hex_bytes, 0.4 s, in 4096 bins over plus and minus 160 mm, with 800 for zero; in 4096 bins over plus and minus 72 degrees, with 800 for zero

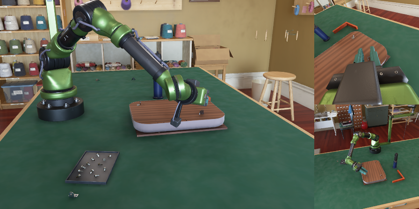R 139 281 890, 44 41 80, 87 0 -49, 22. Camera 375, 0 32 95, 100 1 0

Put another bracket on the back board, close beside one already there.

7C47E083867F7148C9C2F
